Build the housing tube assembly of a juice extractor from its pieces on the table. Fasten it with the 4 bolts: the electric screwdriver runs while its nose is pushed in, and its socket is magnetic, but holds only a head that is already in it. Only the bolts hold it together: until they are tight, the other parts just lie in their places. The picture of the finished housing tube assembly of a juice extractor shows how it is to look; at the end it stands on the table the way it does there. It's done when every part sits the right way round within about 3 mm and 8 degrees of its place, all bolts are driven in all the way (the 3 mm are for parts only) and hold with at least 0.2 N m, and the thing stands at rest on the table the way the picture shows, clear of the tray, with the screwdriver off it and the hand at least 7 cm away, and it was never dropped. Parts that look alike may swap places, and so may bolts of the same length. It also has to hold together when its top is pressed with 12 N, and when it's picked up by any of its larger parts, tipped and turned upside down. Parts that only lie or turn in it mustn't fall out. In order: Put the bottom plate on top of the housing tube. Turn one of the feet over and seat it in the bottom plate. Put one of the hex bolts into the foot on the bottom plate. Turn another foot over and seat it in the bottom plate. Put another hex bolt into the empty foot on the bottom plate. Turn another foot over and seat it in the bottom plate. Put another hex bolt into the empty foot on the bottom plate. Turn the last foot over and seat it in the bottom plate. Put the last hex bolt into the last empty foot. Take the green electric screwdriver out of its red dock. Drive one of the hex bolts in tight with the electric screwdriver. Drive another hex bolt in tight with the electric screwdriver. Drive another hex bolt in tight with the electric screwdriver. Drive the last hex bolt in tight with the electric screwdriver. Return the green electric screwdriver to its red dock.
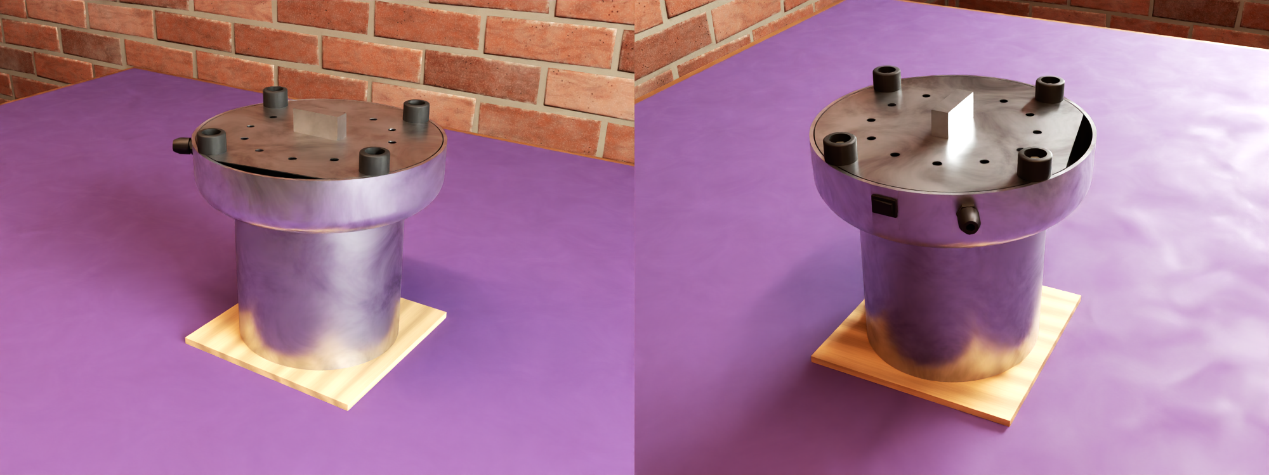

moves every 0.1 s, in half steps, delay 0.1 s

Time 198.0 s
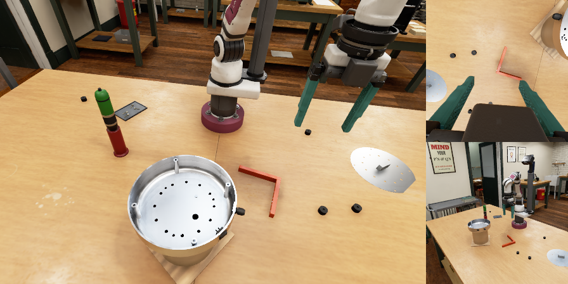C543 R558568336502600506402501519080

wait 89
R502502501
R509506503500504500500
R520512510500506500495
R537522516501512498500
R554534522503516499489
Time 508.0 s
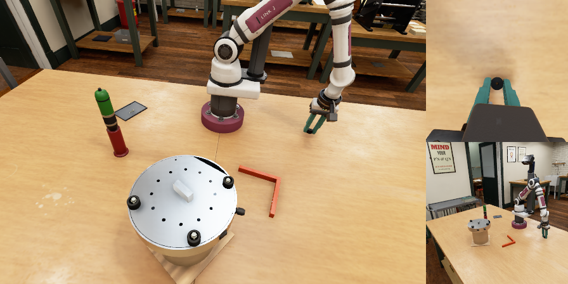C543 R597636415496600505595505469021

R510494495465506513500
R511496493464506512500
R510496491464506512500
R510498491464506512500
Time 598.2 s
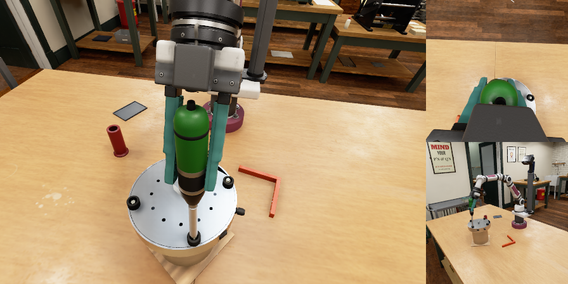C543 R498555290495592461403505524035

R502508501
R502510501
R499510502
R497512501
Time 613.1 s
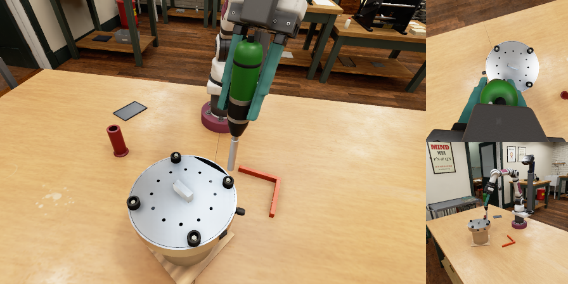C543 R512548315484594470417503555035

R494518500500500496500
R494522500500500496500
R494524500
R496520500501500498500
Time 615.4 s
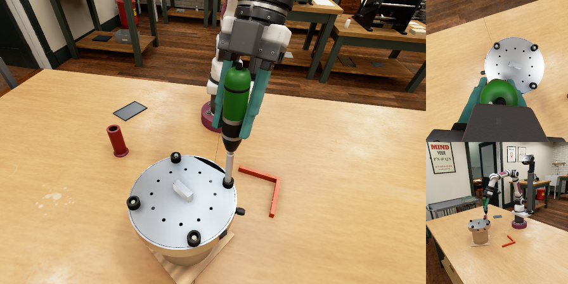C543 R510556315488595471417506555035

R500510500
R500510500
R498512499
hold
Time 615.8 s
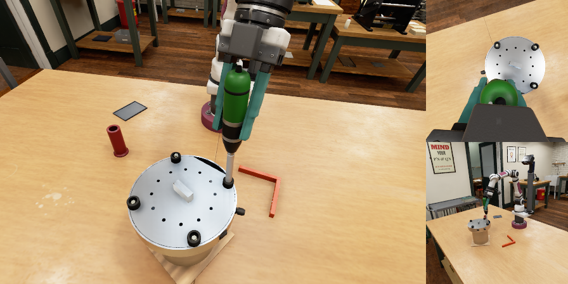C543 R511557315488595471417506555035

R498510499
hold
hold
hold
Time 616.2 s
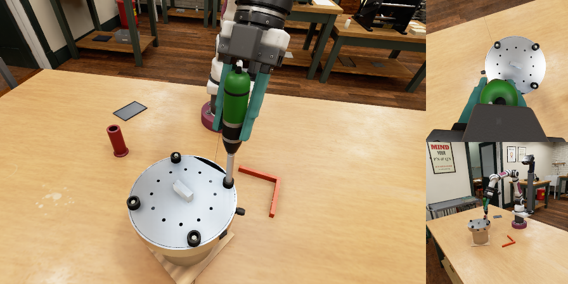C543 R511558315488595470417507555035

hold
hold
hold
hold
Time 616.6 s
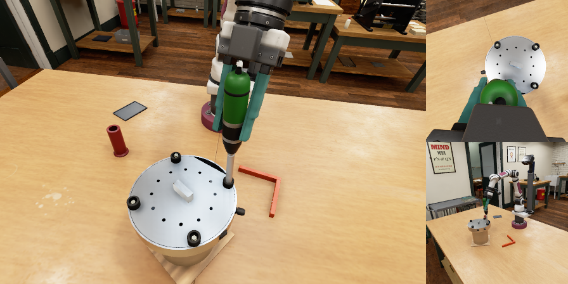C543 R511558315488595470417507555035

hold
R501506498500500504500
R503506499
R504508500500500504500
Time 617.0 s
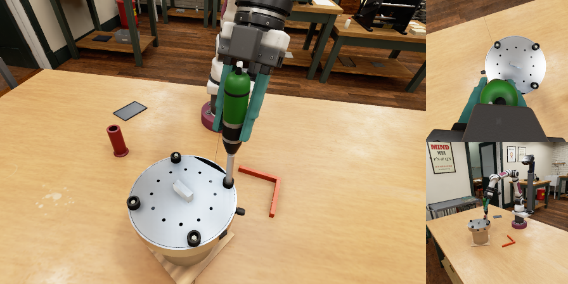C543 R511558315488595471417506555035

R504508501499500504500
R504508501499500504500
hold
R503508499501502503500
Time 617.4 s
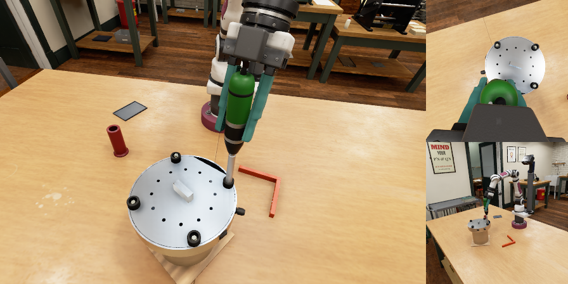C543 R512558315485594470417504555035

hold
hold
R498508499
hold
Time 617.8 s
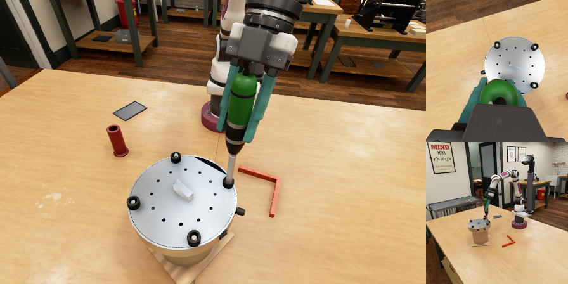C543 R512558315484594470417503556035

hold
hold
hold
hold
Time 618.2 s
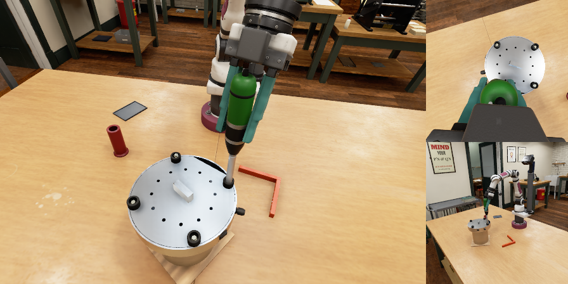C543 R512558315484594471417504556035

hold
R500508500
hold
hold
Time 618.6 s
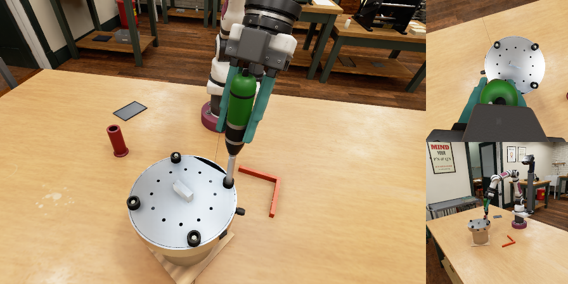C543 R512559315484594470417504556035

R498508499
hold
R500508500
hold
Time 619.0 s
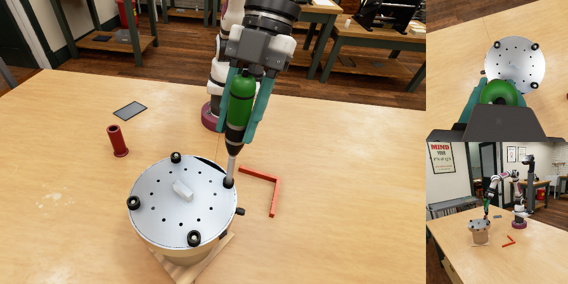C543 R512559315484594470417504556035

hold
R500508500
hold
hold
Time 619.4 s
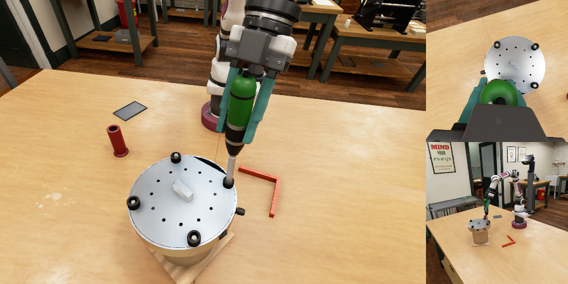C543 R512559315484594470417503556035

hold
hold
hold
hold
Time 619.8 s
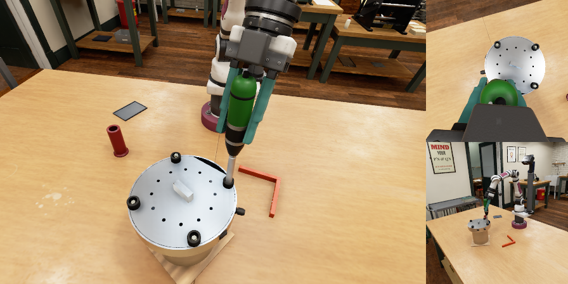C543 R512559315484594470416503555035

R500508500500500500500
hold
hold
hold
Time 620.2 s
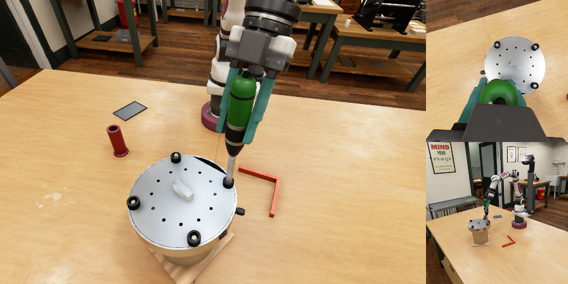C543 R512559315484594470417503555035

hold
hold
hold
hold
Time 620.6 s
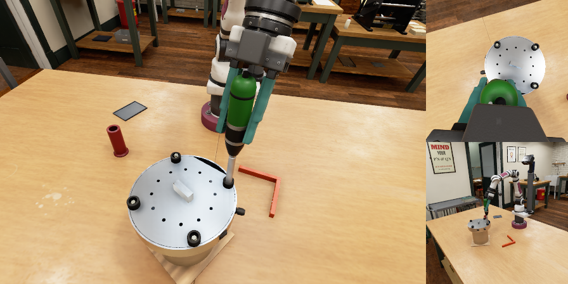C543 R512559315484594470417503555035

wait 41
R501506498
hold
R500502500
R500494500
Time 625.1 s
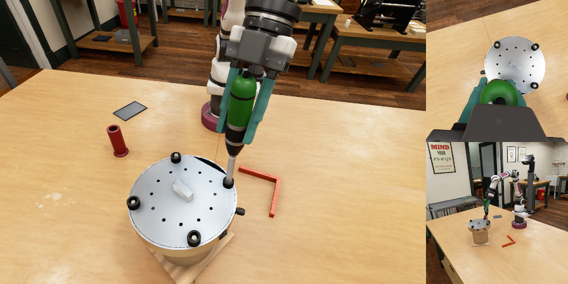C543 R512559315484594470417503555035

R498488499
R498480499
R495470502500502500500
R486468510500506500500
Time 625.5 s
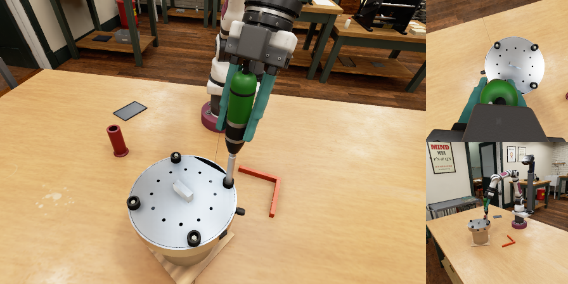C543 R512557315484594471417503555035

R470472519500510500500
R449478528500516500500
R431484536500524500500
R419486547499530502500
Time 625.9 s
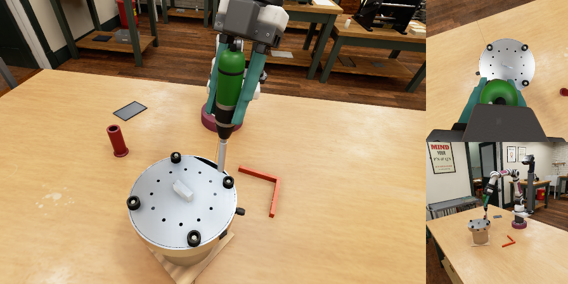C543 R506551318483594471421504561035

R416486548501530503500
R422490543502528501500
R435492536502524501500
R454494526501516503500
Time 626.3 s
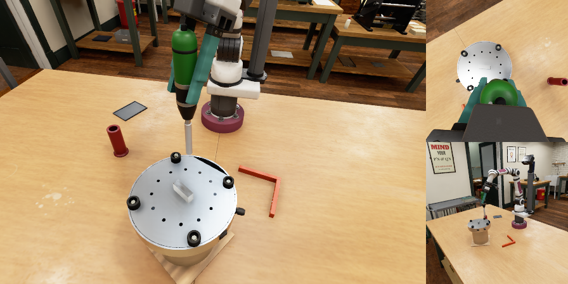C543 R489549327478594475434504575035

R473496516501510503500
hold
R497498503
R500498500
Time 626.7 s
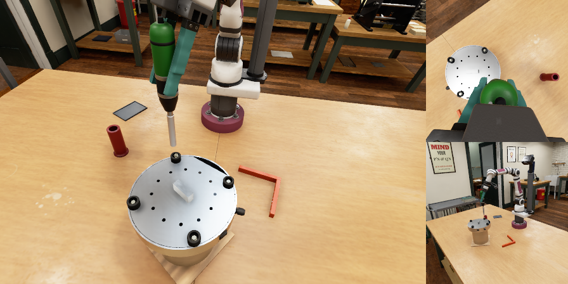C543 R482549330475594478441503580035

hold
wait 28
R502502501
R506506500499500502500
R511514500498500506500
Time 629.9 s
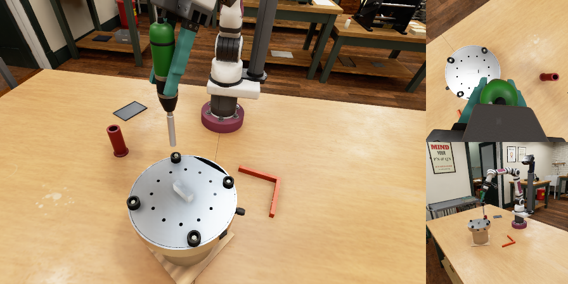C543 R482549330475594478441503580035

R513520500499500508500
R513522500499500508500
R513520500500500506500
R507514503
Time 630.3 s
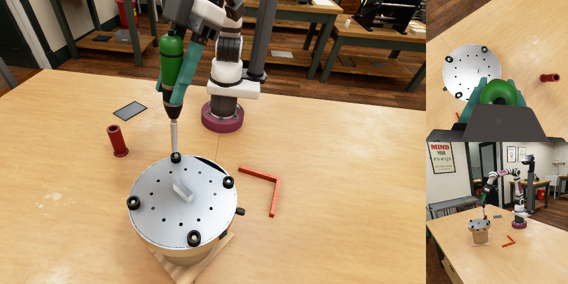C543 R484553330470593477441501581035

R504508501
hold
hold
hold
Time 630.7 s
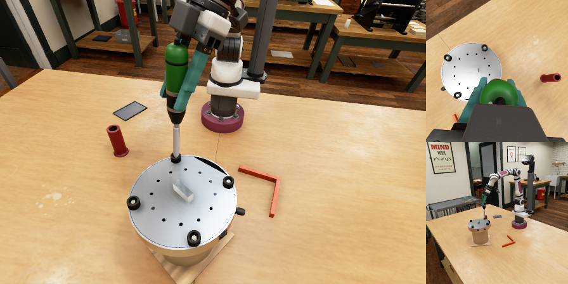C543 R485555330469592477441500581035

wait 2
R500500500
R499506502
R499508502
R501510503
R502510501
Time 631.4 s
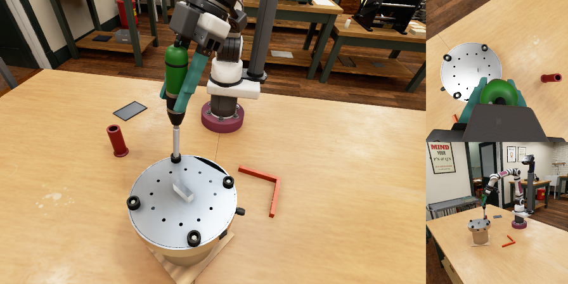C543 R485556330468592477441500581035

R502508501
R500508500
R500510500
R500510500
